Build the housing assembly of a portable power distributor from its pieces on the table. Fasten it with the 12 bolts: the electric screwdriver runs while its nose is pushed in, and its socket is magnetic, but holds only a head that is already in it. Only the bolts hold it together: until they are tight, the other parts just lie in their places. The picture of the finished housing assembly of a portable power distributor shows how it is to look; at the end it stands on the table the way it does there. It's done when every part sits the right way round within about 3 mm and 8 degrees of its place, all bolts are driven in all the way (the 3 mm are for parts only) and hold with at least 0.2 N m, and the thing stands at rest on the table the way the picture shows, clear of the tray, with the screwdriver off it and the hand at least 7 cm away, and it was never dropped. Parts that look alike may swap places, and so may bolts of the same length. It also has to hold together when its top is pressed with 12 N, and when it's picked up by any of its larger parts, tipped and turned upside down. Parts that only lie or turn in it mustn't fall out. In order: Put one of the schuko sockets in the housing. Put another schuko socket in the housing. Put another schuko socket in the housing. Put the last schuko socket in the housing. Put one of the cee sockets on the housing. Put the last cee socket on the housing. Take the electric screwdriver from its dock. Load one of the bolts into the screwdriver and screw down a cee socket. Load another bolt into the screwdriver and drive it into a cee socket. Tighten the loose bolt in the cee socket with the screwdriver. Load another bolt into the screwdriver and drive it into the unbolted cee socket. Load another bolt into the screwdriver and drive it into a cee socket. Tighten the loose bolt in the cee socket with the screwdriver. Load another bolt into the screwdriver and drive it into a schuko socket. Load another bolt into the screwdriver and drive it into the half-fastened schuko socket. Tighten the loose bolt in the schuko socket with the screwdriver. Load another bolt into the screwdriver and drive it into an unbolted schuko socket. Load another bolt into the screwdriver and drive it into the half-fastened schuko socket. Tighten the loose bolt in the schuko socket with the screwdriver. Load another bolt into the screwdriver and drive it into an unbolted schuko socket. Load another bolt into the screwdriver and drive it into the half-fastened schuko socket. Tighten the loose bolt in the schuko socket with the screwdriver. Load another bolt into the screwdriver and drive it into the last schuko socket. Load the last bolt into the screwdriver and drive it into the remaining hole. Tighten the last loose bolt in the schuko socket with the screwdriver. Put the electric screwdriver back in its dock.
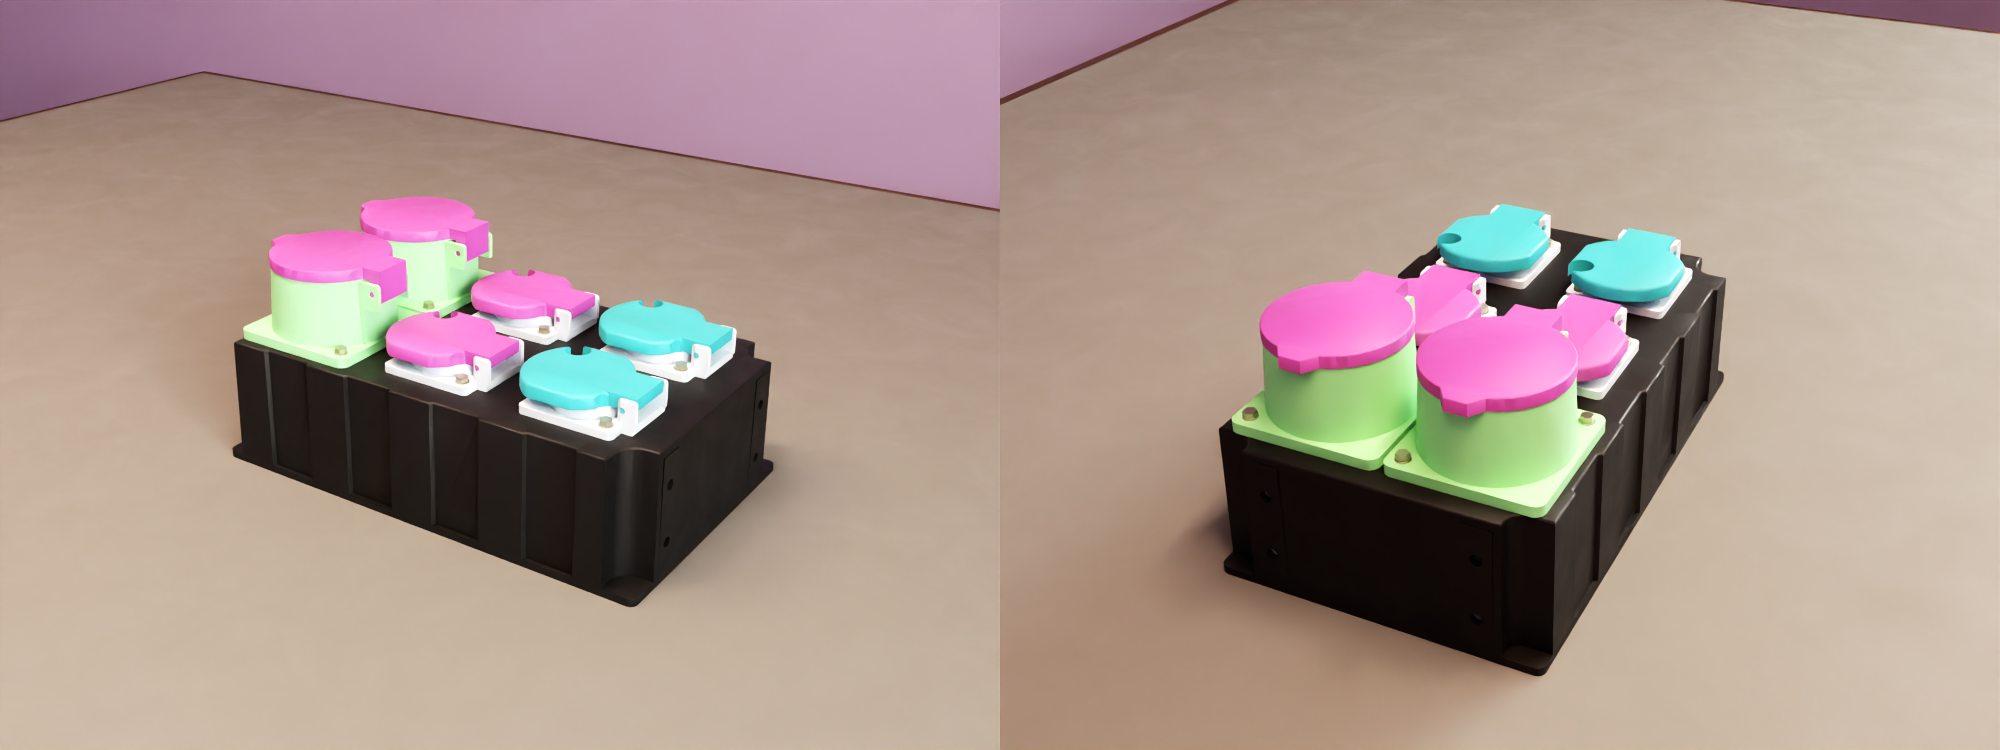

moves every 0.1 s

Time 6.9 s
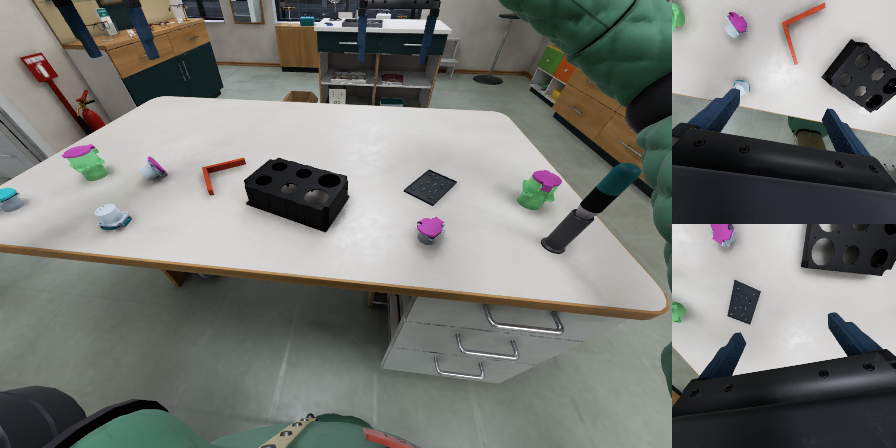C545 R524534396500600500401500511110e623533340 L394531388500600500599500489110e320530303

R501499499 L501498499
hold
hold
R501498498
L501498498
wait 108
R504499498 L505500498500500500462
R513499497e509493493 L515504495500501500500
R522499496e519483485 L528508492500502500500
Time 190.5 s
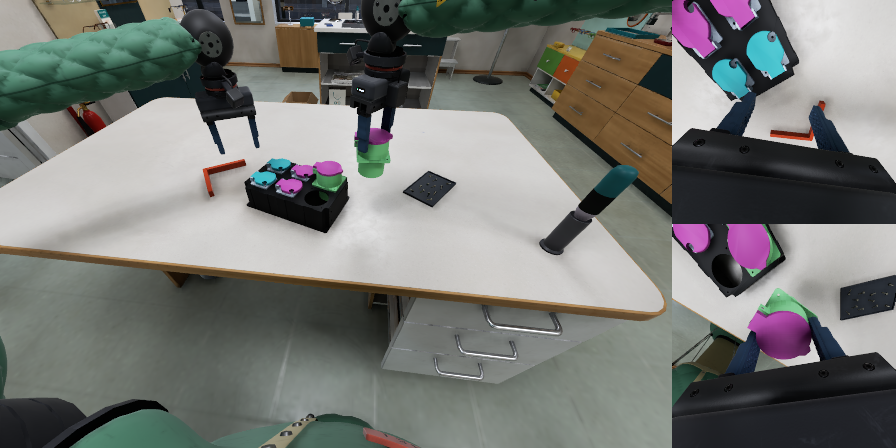C545 R513565368500600501571500570063e632495320 L436579389500600500407500462072e331539322

R451487494500514500500
R452488495500514500500
R453490495500513501500e455486517
R458493495501513501500
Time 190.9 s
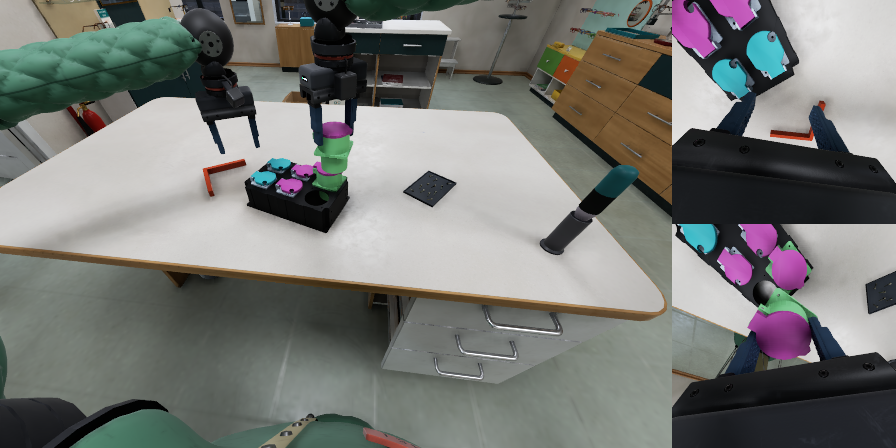C545 R495561367500600500583500556063e613487327 L436579388500600500407500462072e331539322

R467501495501512500500
R477510496500511500500
R489516498500508501500
R497517499500505501500
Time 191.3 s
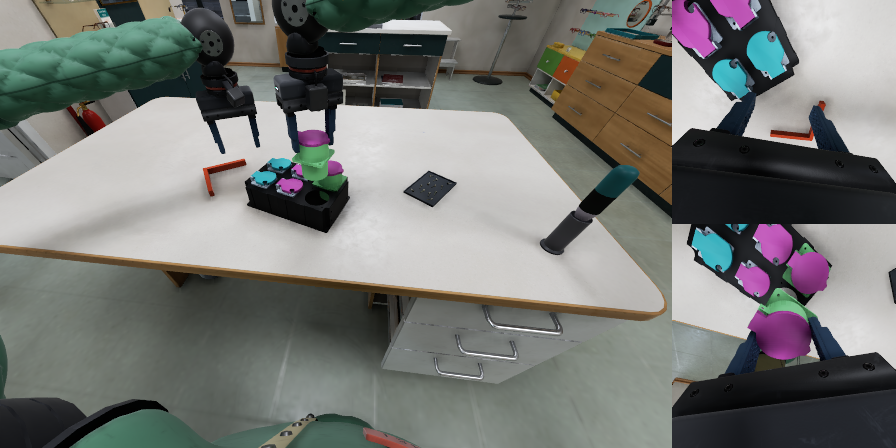C545 R484566366500600501591500542063e603485330 L437579389500600500407500462072e332539322

R500513499
R500507498500501500500
hold
R501499499
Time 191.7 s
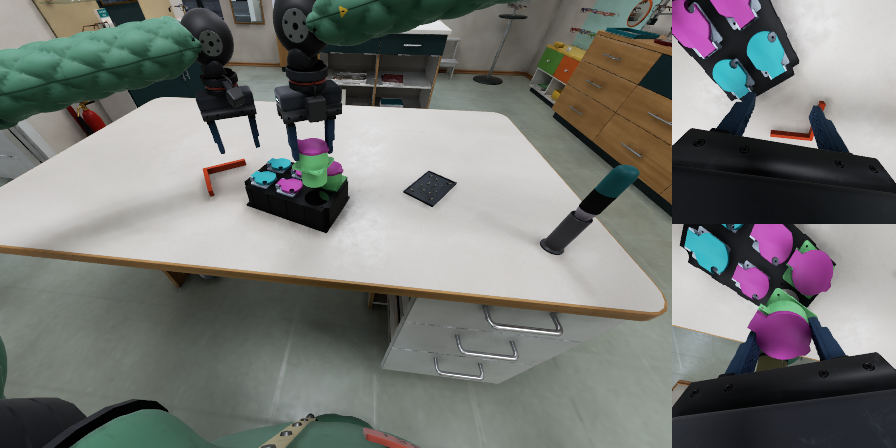C545 R483570366500600501592500540063e603486332 L437579388500600500407500462072e331539322

hold
hold
hold
hold
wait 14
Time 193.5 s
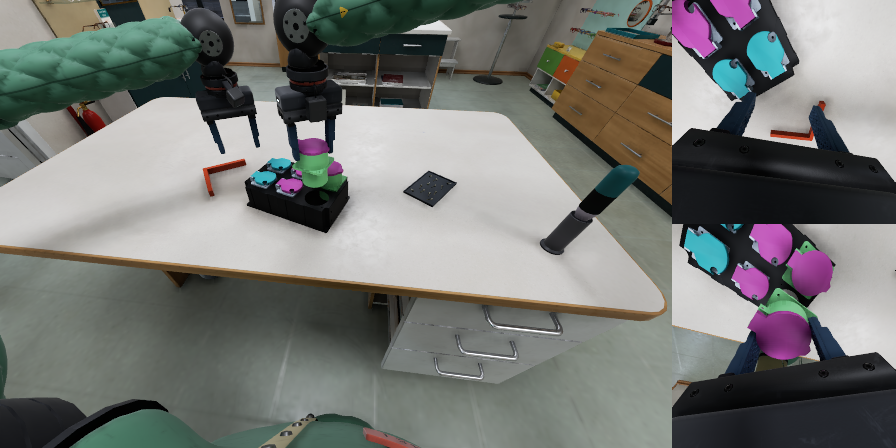C545 R484570366500600501591500540063e603486332 L437579388500600500407500462072e331539322

R499501498502500497500
R496508496504500493500
R495515495504500490500
R497520497504500490500
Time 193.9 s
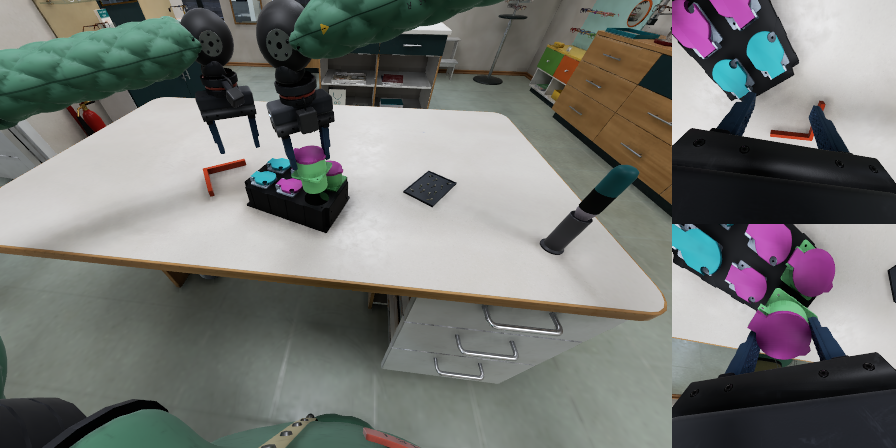C545 R482575365510599505591488540063e595484333 L436579388500600500407500462072e331539322

R501518499503500493500e478500507
R503514499
R502507499
hold
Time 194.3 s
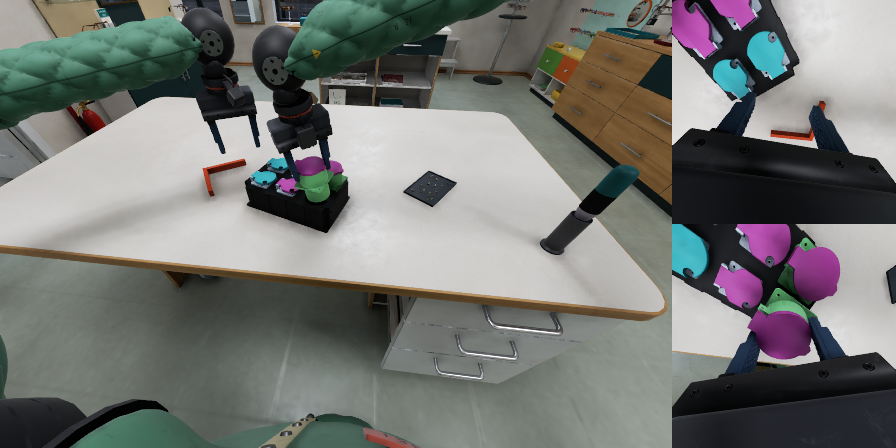C546 R482581365515599507590484540063e591483334 L437578388500600500407500462072e331539322

hold
hold
hold
hold
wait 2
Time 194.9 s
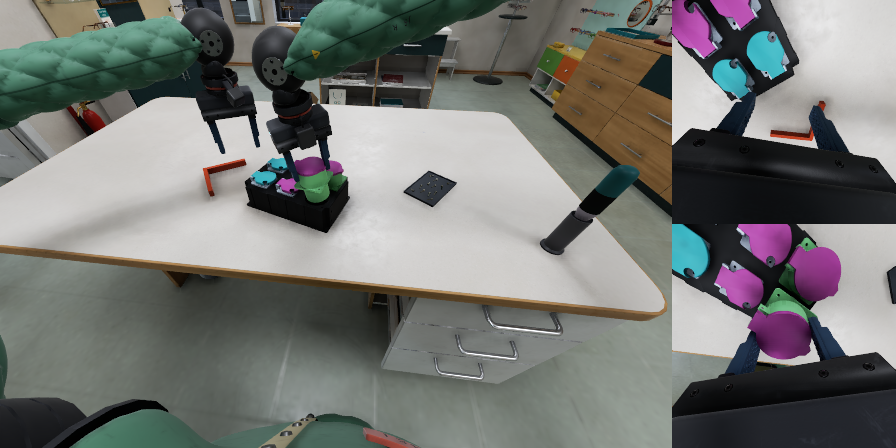C545 R482581365515599507590484540063e590483334 L437579388500600500407500462072e331539322

R501498498
hold
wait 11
R501499499
R501502499
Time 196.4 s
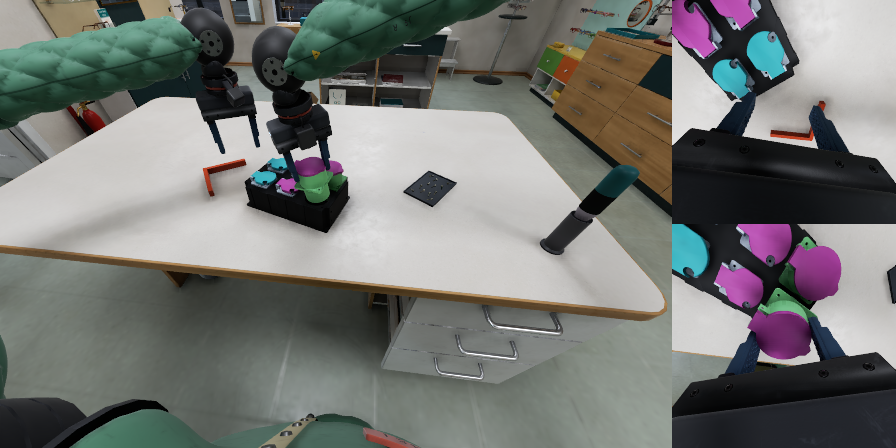C545 R482581365515599507590484540063e590483334 L437579388500600500407500462072e331539322

R500503499
R498502498
R497500497
R499499498500500501500
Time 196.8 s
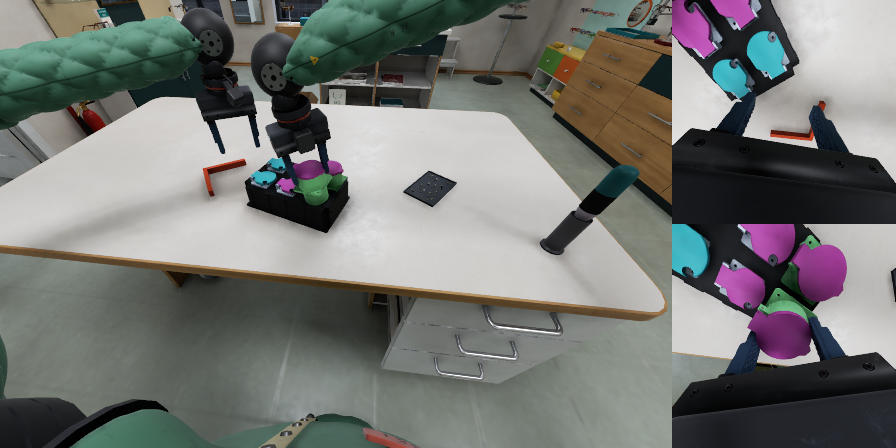C546 R481583365515599507590484540063e589484335 L437579388500600500407500462072e331539322

R501499499499500504500
R503500500498500506500
R503500501497500507500 L501498499
R503500501497500507500
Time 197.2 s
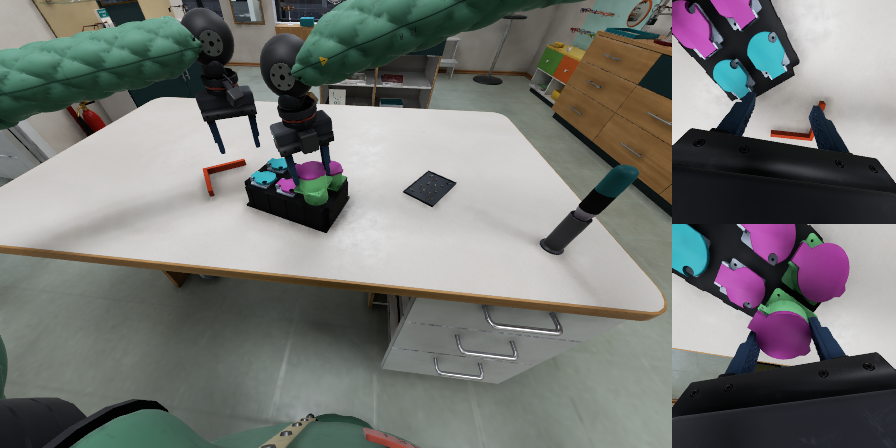C545 R482583365509600504591490540063e594487335 L437578388500600500407500462072e331539322

R503500501498500507500
R503501500498500506500
R503501500498500505500
R502502500499500504500
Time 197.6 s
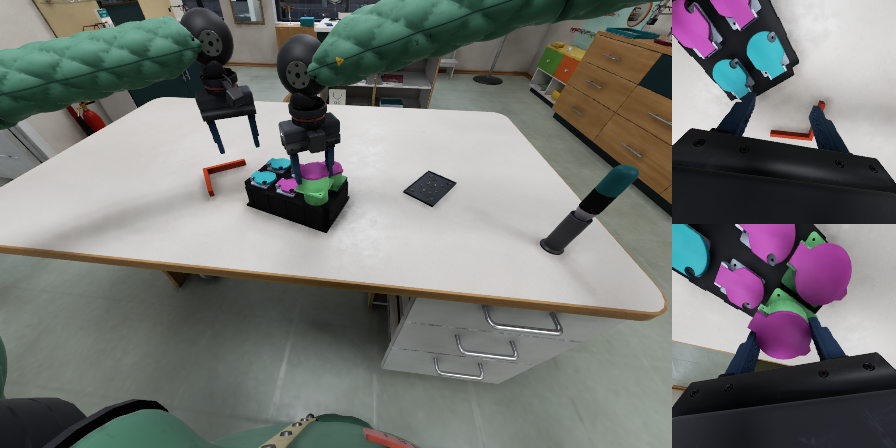C545 R483584366501600501592499540063e600492336 L436578388500600500407500462072e331539322

R501503499
R501504499
R500504499
R500504499
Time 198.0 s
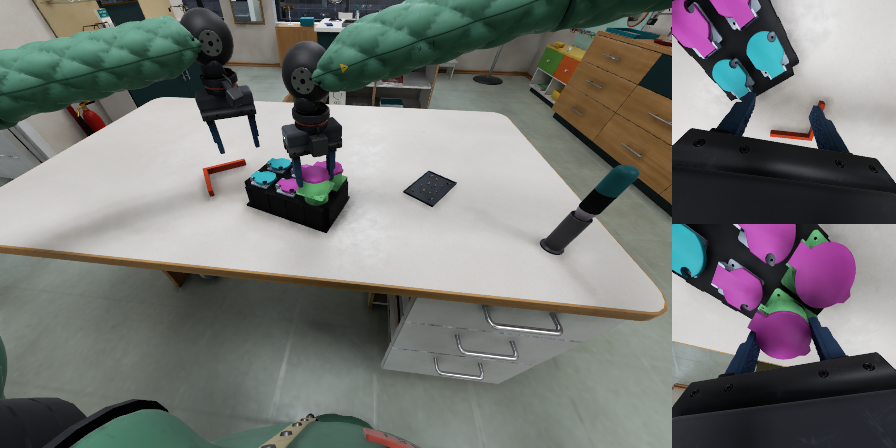C545 R484587366499600500592500540063e601494336 L436578388500600500407500462072e331539322

R500503499
R500503499
R500503499
R500503499
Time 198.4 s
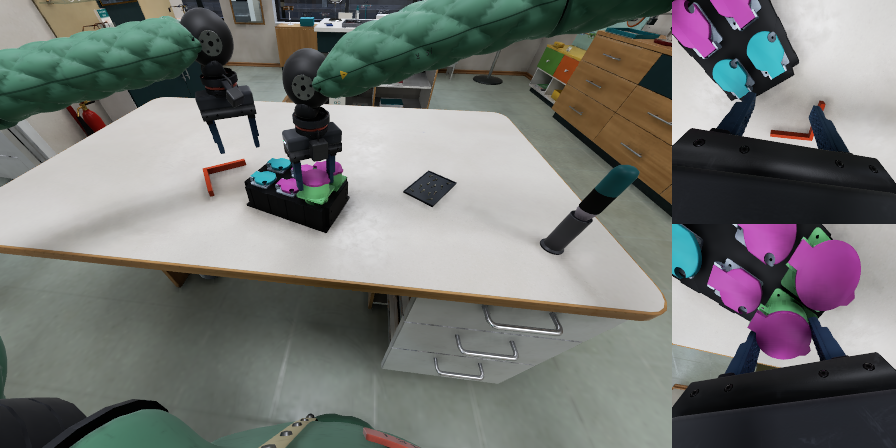C545 R484589366499600500592501540063e601495337 L436578388500600500407500462072e331539322

R500504499
R500504499
R500503499
R500503499
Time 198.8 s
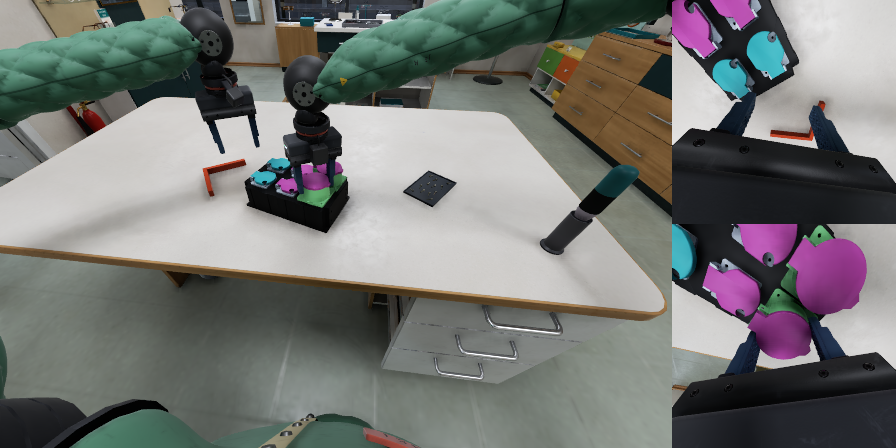C545 R484592366499600500592500540063e601496338 L436578388500600500407500462072e331539322

R500504499e496505504
R500504499
R500503499
hold
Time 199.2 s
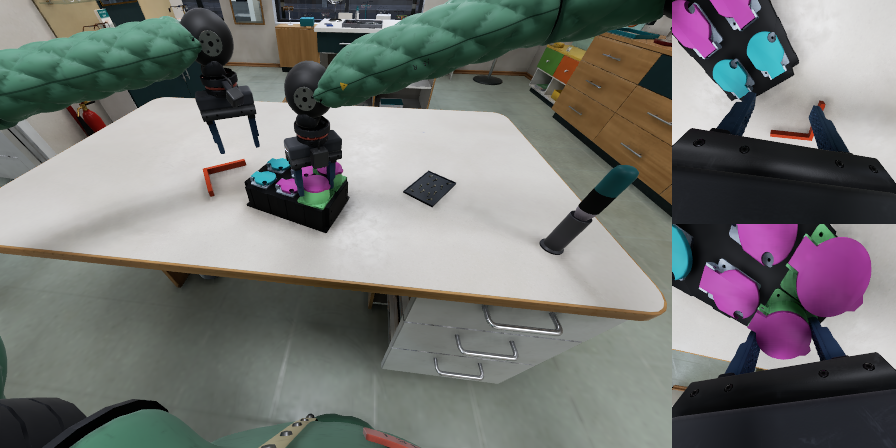C545 R484593366499600500592501540063e600496338 L436578388500600500407500462072e331539322

R500498499
hold
hold
hold
hold
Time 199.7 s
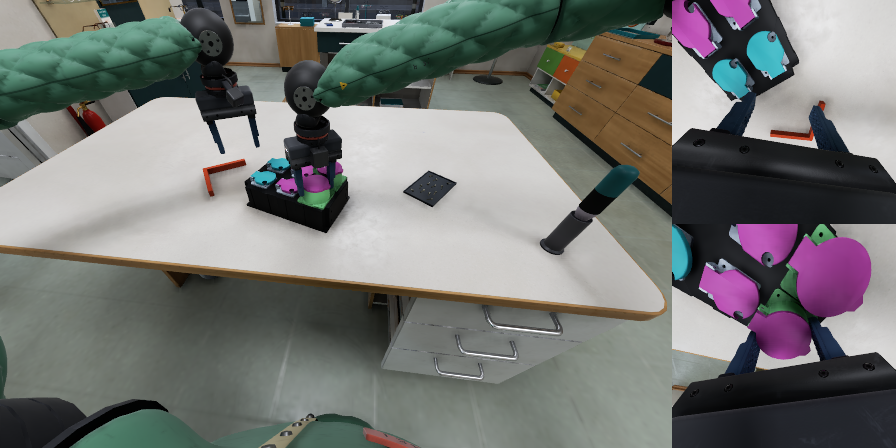C545 R484593366499600500592501540063e600496338 L436578388500600500407500462072e331539322

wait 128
R500499499500500500514
R500499499500500500509
hold
hold
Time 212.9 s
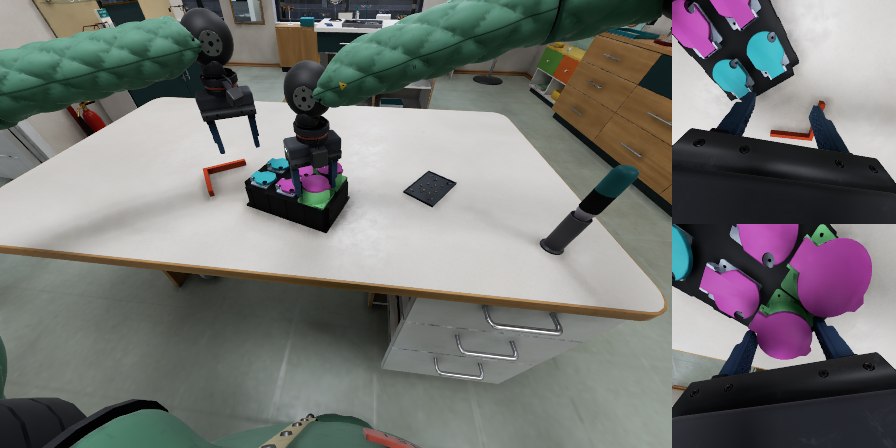C545 R484593366499600500592500540072e600496338 L436579388500600500407500462072e331539322

R501498498 L501498499
R501489498 L497490499
R501477499 L492481500
R504465499 L487471500
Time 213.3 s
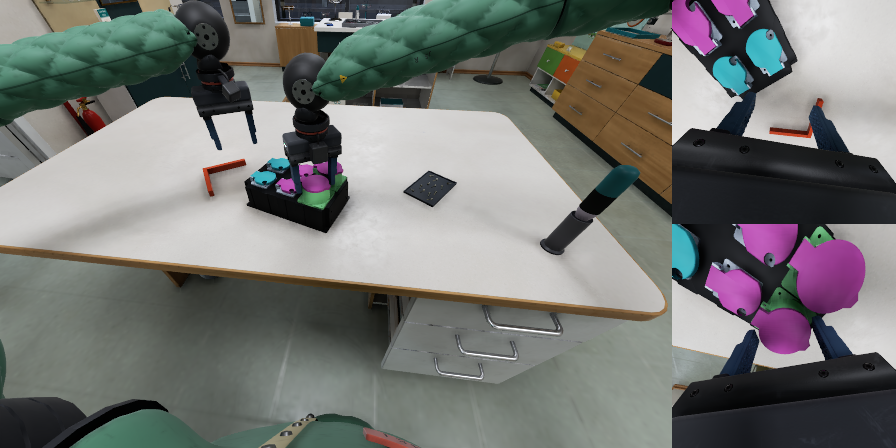C546 R483590365499600500592501540072e601494337 L435576388500600500407500462072e330538320

R508458498 L483465501
R513455497 L482460501
R517456497e515486485 L483460500e498489495
R520455498 L484462501
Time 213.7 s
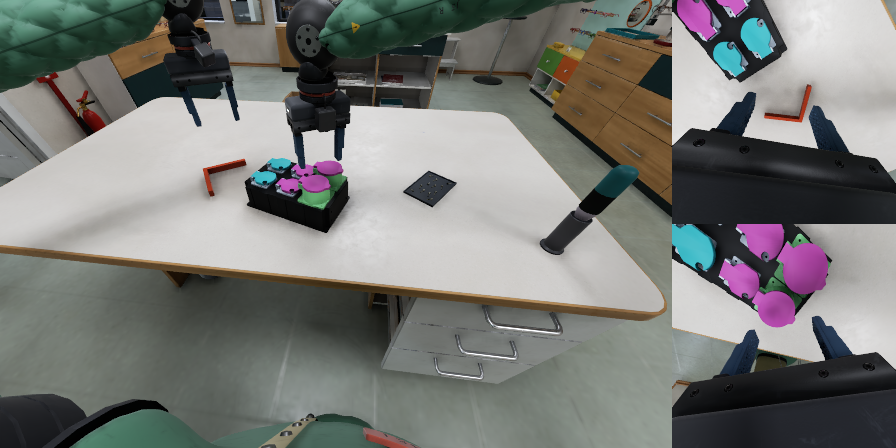C545 R488571365499600500592501540072e607488330 L427560389500600500407500462072e329534317

R521455497 L485465501
R520459497500500500500 L487473501
R518463498 L490478500
R514468498 L493485500
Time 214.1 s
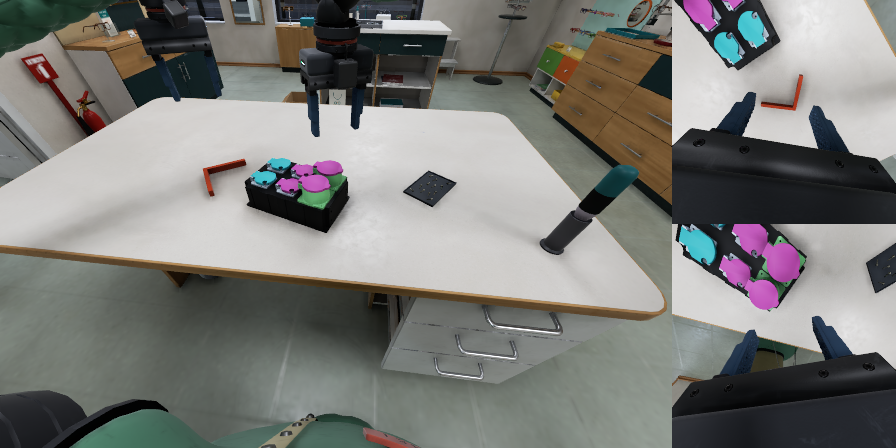C545 R496554365499600501592501540072e615482323 L421548390500600500407500462072e328531316

R511475498e505494493 L496490499
R508482498 L499494499
R505489498
R503495498
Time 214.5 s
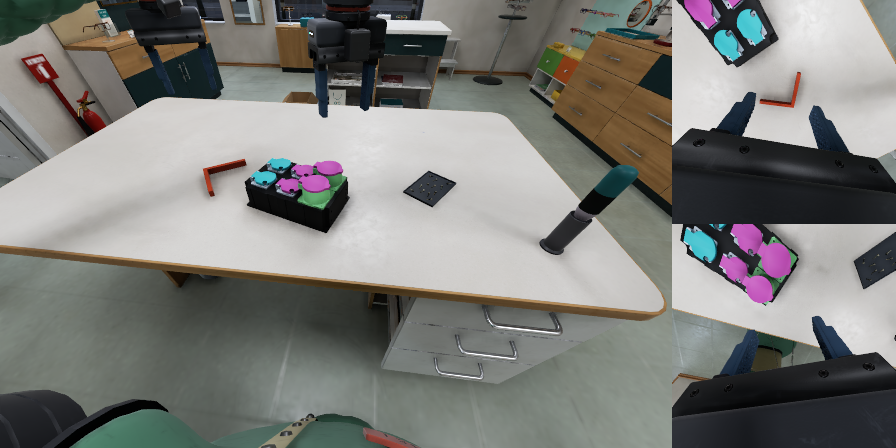C545 R500546364499600501592501540072e618480319 L420546390500600500407500462072e328531315

hold
hold
hold
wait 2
B500498500
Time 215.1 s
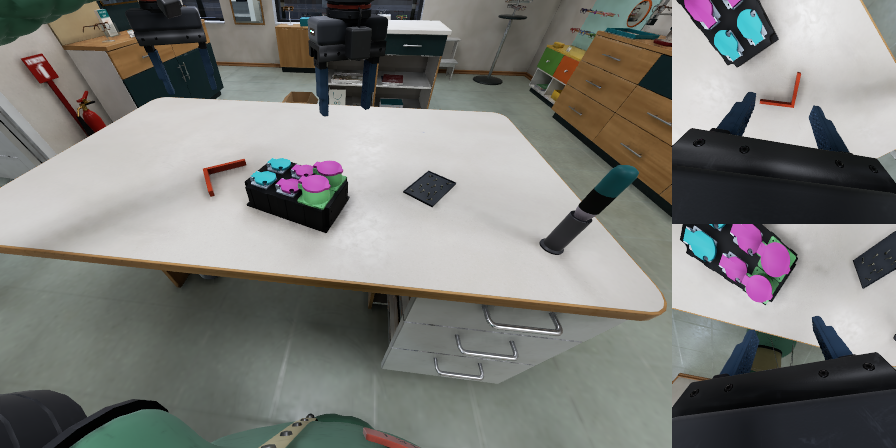C545 R500546364499600500592501540072e618479319 L420546390500600500407500462072e328531315

B500490500
B500477500
B500465501
B500453501
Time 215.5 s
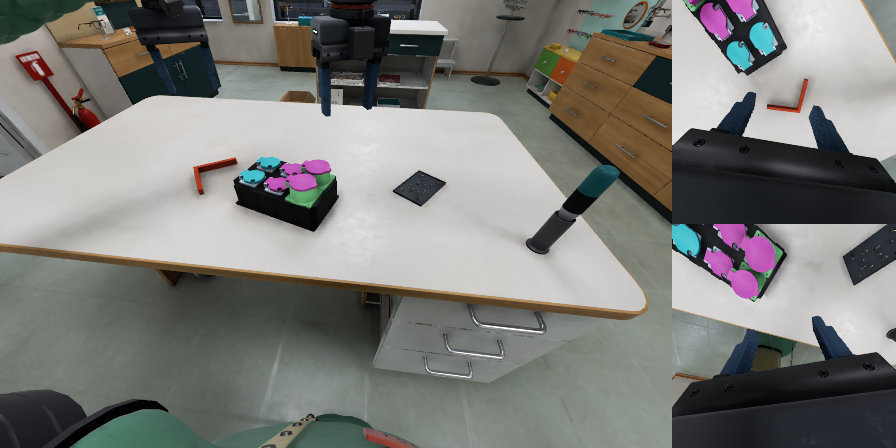C546 R501546364499600500592501540072e618480318 L421546390500600500407500462072e327530316

B500445500
L500499499 B500438500
B500436500
B500437500
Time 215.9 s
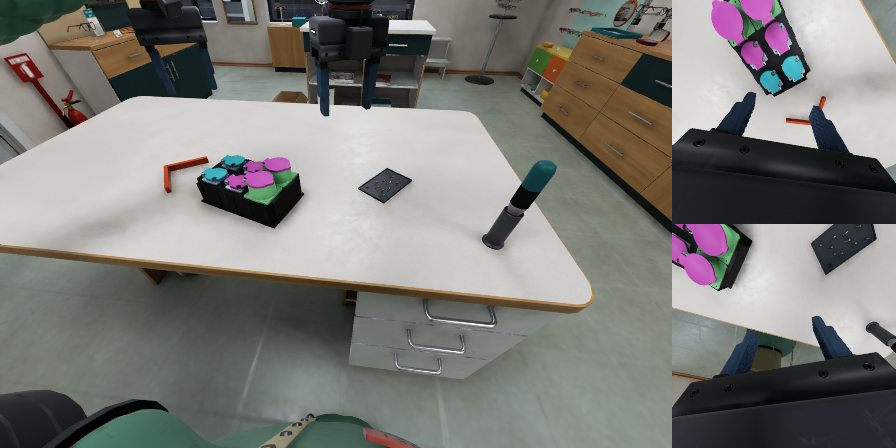C545 R500546364499600500592501540072e615480319 L420546390500600500407500462072e324531316

B500440500
B500448500
B500458500
B500471499
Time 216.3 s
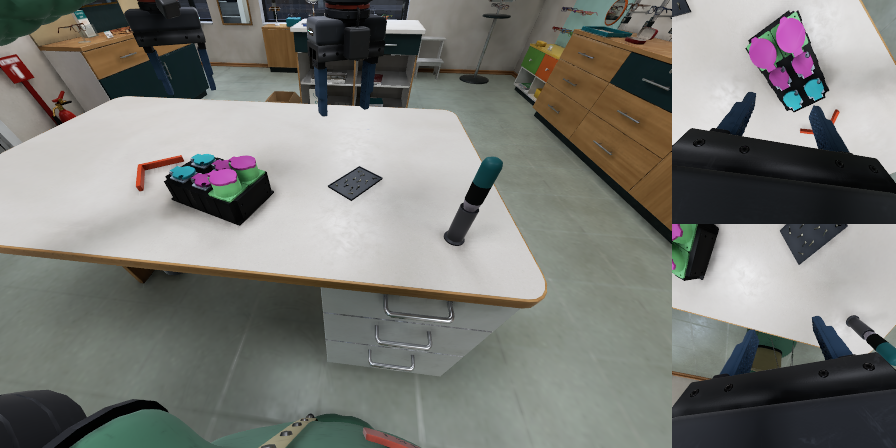C545 R499546364499600500592501540072e615479319 L419546391500600500407500462072e324531315

B500485500
hold
hold
hold
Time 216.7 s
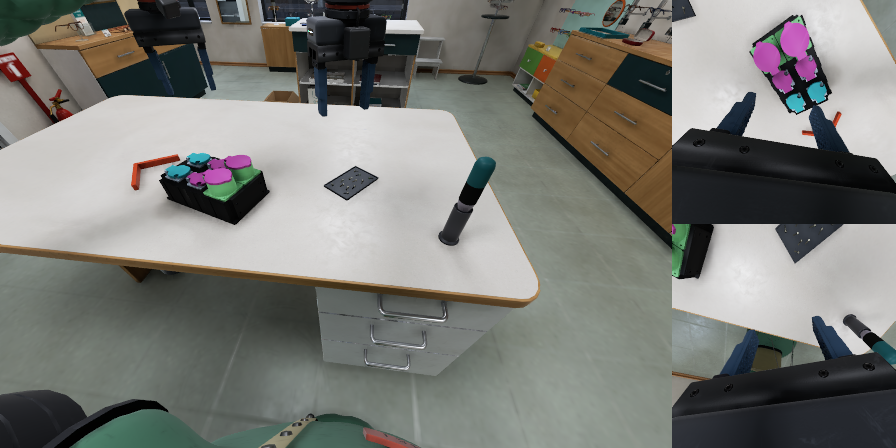C545 R499546364499600500592500540072e618479319 L420546391500600500407500462072e328531315

hold
hold
hold
hold
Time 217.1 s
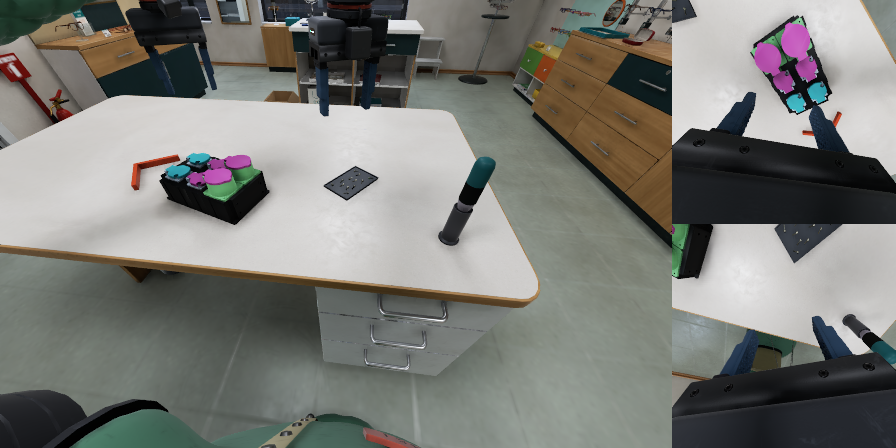C545 R500546364499600500592501540072e618479319 L420546390500600500407500462072e327531315

hold
hold
hold
hold
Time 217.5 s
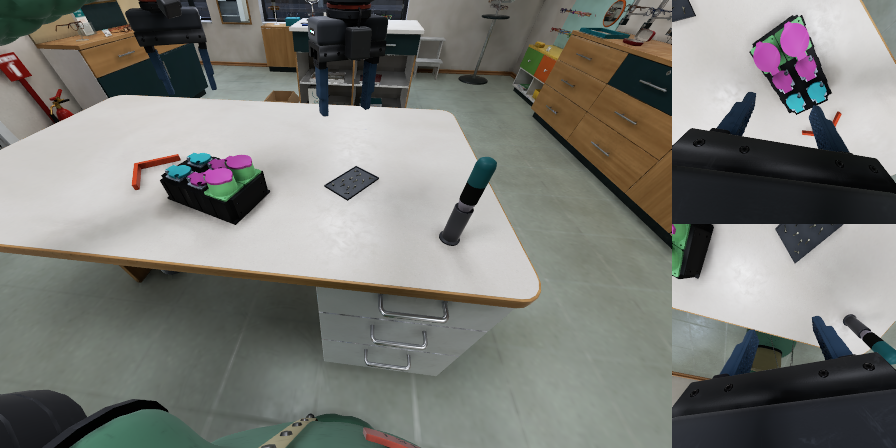C545 R500546364499600500592501540072e618479319 L420546390500600500407500462072e328531315

hold
hold
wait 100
R502499498 L502498498500500500494
R513499497 L512499495500497500500
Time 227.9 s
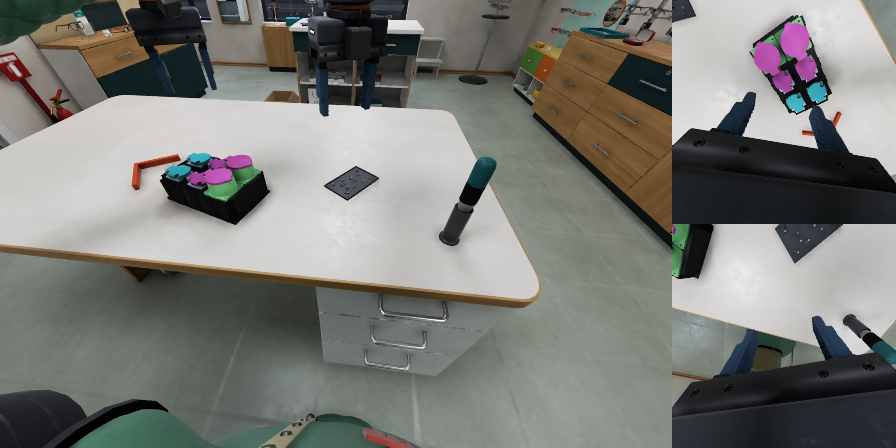C545 R500546364499600500592501540072e618479319 L420546390500600500407500462071e328531315

R526499496 L525500492500493500500
R540498495 L539500489500487500496
R547498494e534511482 L546499486500482500500e520491522
R551499493 L550500484500477500500
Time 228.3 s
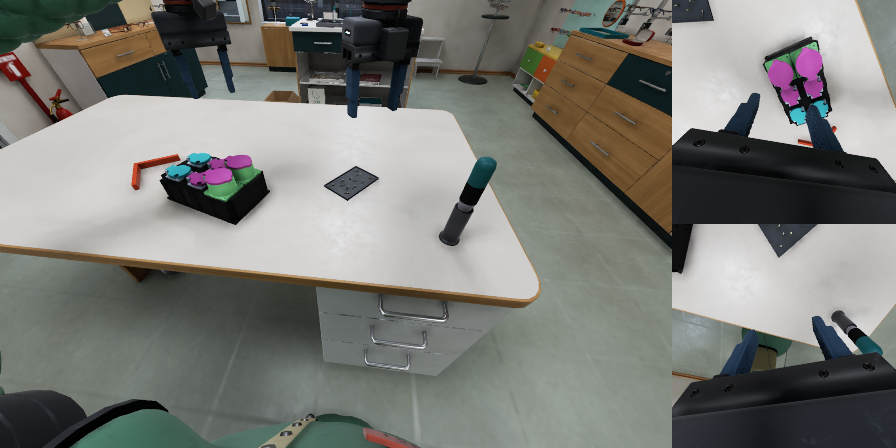C545 R515546362499600500592501540072e631483311 L435547386500600500416500446062e333528322

R550499492 L550500484500475500500
R551499493e537516476 L551501484500473500500e528487526
R552499493 L552500484500473500500
R552499493 L551499484500474500500
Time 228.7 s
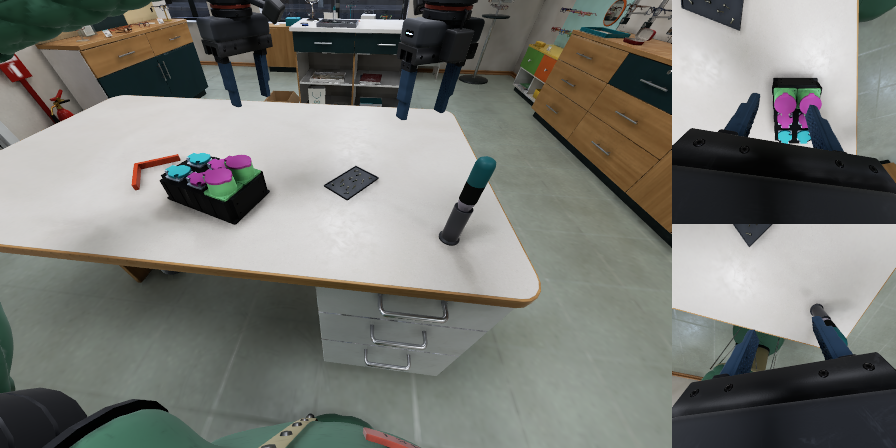C545 R533546360499600501592501540072e648489299 L453547381500600500438500421062e344522332

R552499493e533519473 L551500483500474500500e534484525
R553499493 L552501484500473499500
R552498493 L551500484500473499500
R552498493e529521470 L552501484500473500500e541483524
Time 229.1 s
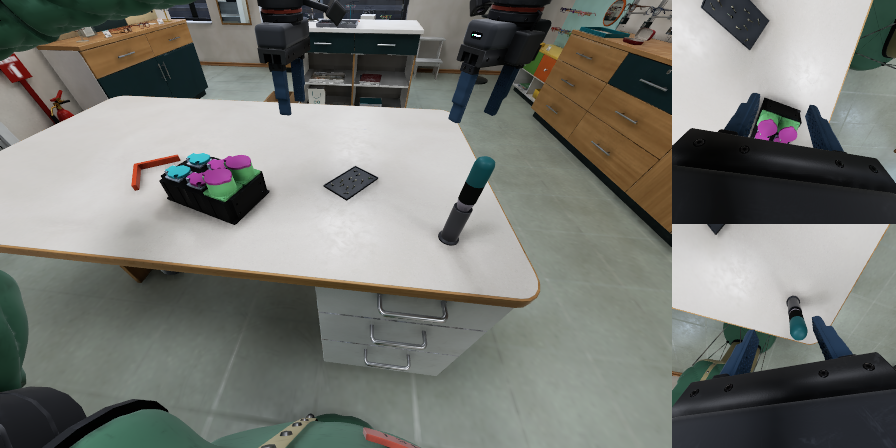C545 R558546357499600501592501540072e663497285 L477548374500600500478500402062e358514342

R551499492 L551501485500473500500
R551498492 L550501485500473500500
R550499492e522522470 L549501484500474499500e544483518
R551498492 L550500484501474499500
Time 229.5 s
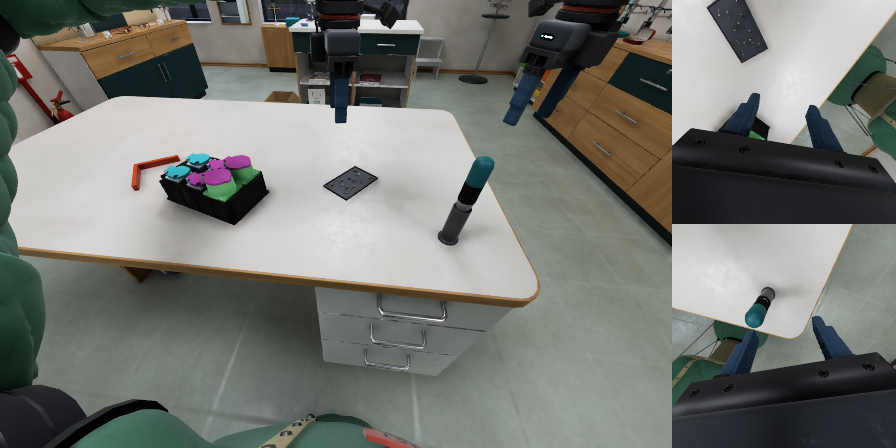C545 R580546354498600500592501540072e674507270 L499549367499600500518500402062e375505349

R550498492 L549500484501474499500
R551498493e517522472 L550501484500473499500e549483513
R551499493 L550501484500473499500
R550498493 L548500484500473500500
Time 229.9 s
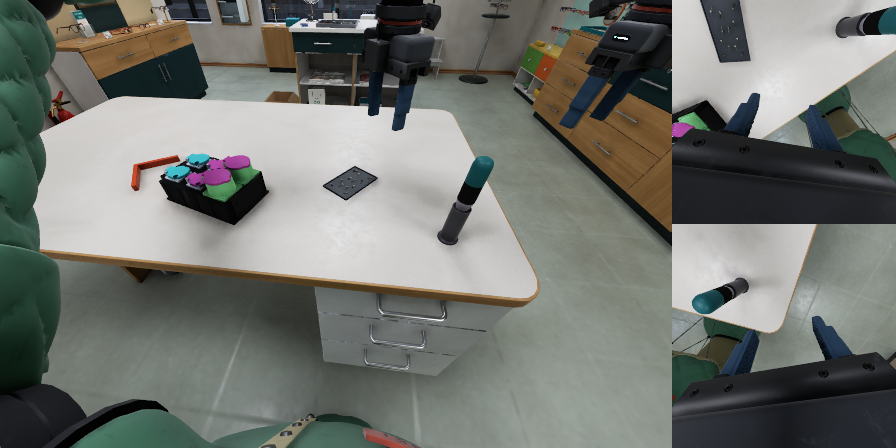C545 R602546352499600500592501540072e681516256 L520550361500600500554500416062e395496354

R550498493e511520476 L548500485500473499500e552483506
R550497494 L549500485500474499500
R549497493 L549500484500474499500
R547499493 L551501484500473499500e556485500
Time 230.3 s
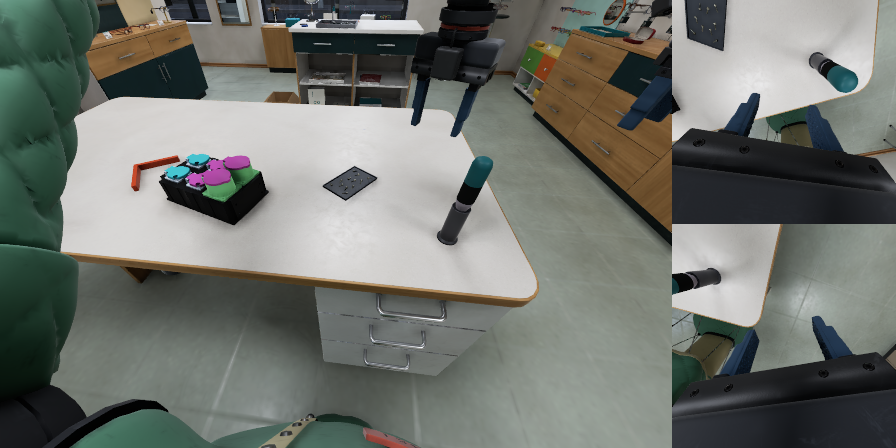C545 R624546349498600500592501540072e686526245 L542551355500600500582500443062e416489355

R543499494 L550501485501473500500
R534498495 L543503486501476500500
R526498496 L534508488500478499500
R516497497 L520512493500483499500e527499499
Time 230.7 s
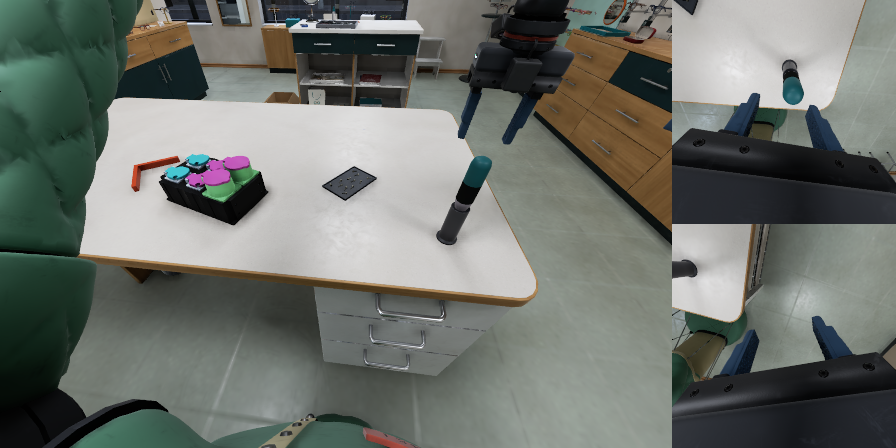C545 R639547348498600500592501540072e687532238 L560553349499600500597501477062e434482354

R509497498 L510514496500488499500
L503511497500494499500
L500508498500497499500
R499499499 L499504499
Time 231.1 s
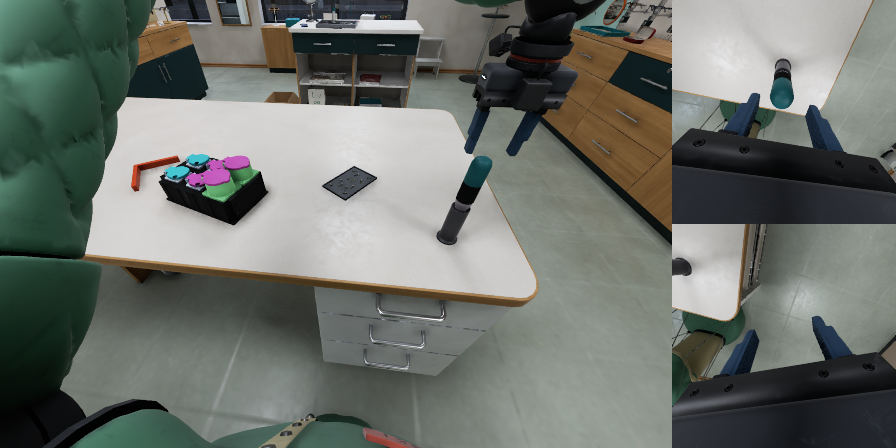C545 R642546347499600500592501540072e688532237 L564558348500600500599500488062e438482353

Re499497501
hold
hold
hold
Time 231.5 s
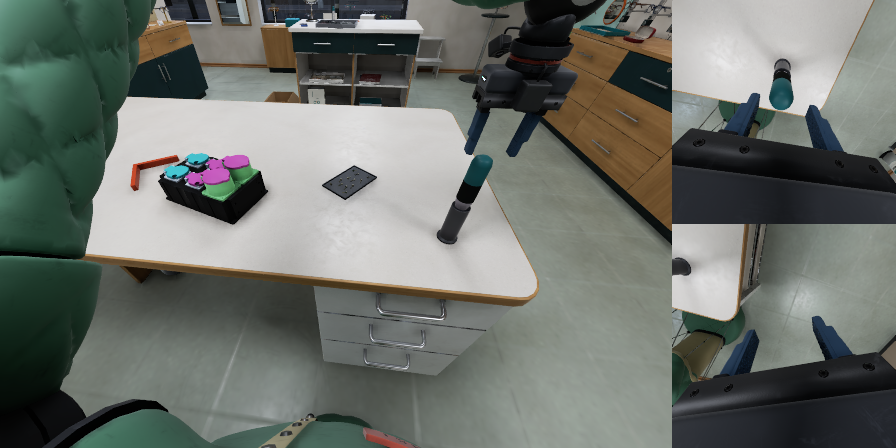C545 R642546347499600500592501540072e687531236 L564558348500600500599500488062e438482353

hold
hold
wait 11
L498507499
L497520500e507510507
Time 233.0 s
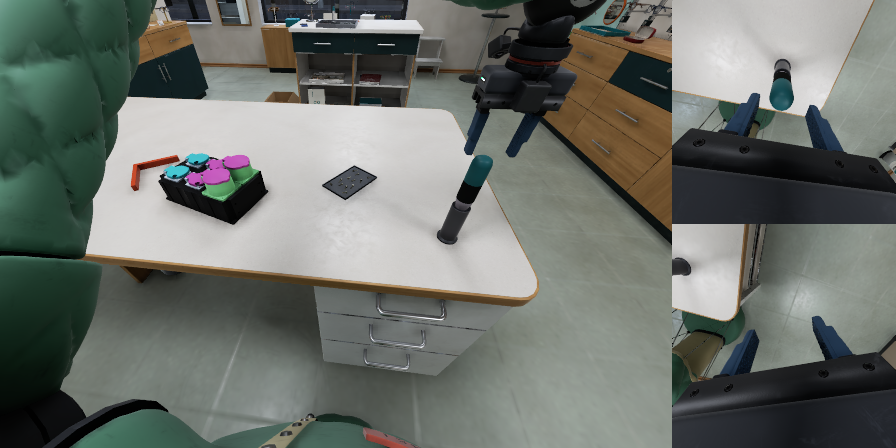C545 R642546347499600500592501540072e687531236 L564559348500600500599500488062e438483354

L496531500
L496537500
L497536499
L499529499e511515508
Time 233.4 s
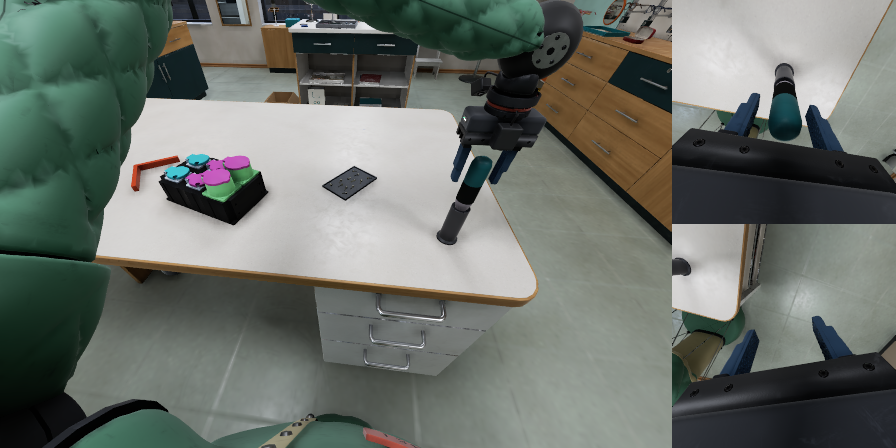C545 R642546347499600500592501540072e687531236 L562574349500600500599500488062e440489357

L499520499
L499512498
L499506499
hold
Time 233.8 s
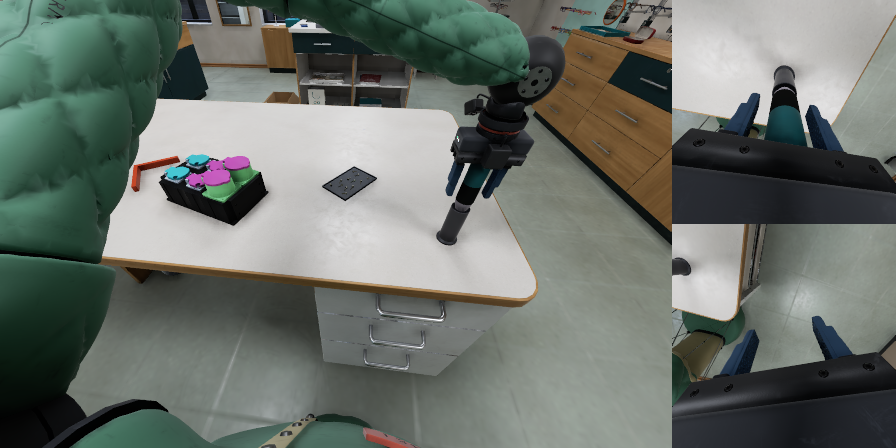C545 R642547347499600500592501540072e687532236 L563582349500600500599500488062e441492358

hold
L499498499
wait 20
L499499499500500500494
hold
hold
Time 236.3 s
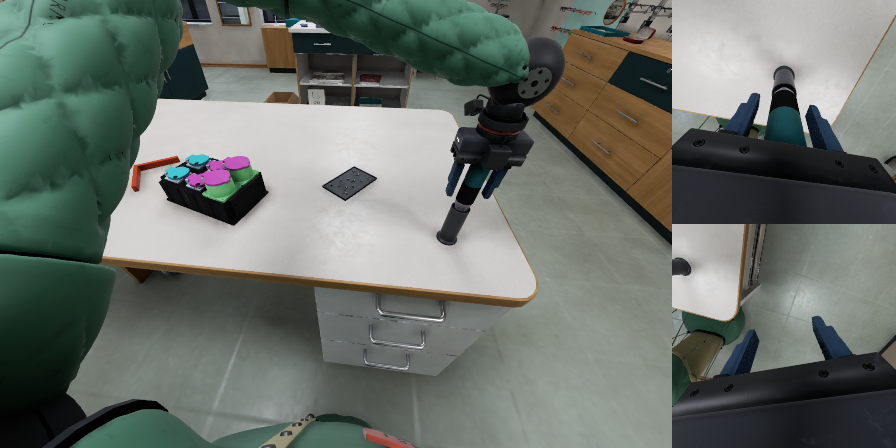C545 R642547347499600500592501540072e687531236 L563582349500600500599500488058e441492359

L499498499500500500494
L499498499500500500494
L499498499500500500494
L499499499500500500494
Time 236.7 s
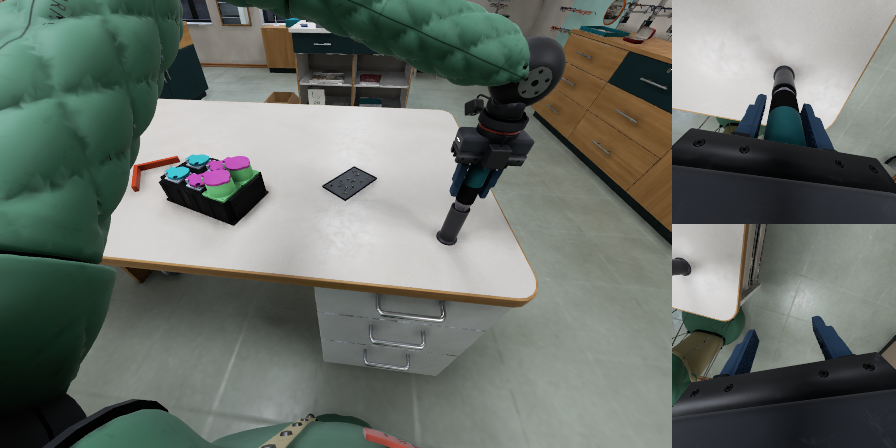C545 R642547347499600500592501540072e687531236 L563582349500600500599500488046e441492358

L499499499500500500494
L499499499501500500494
L499498499501500500494
L499498499500500500494
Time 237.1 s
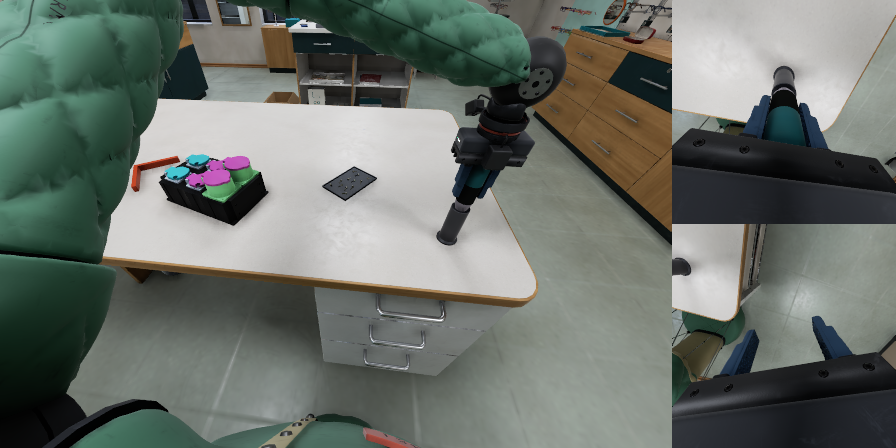C545 R642547347499600500592501540072e687531236 L563582348500600500599500488036e441492358

hold
R498498499500500500494
R490501503 L498489499500500500494
R478506507500499500500 L498476500
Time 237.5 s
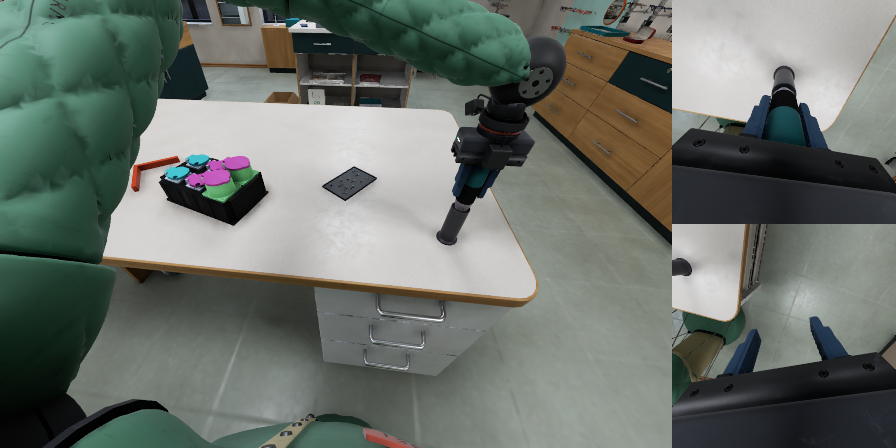C545 R641547348499600500592501540066e687531237 L563581348500600500599500488036e441491358

R466510512500498500494 L499460500e498489493
R460513514500497500500 L499452499
R456515516500497500494 L499448498e499484491
R453516518501496500500 L500447499
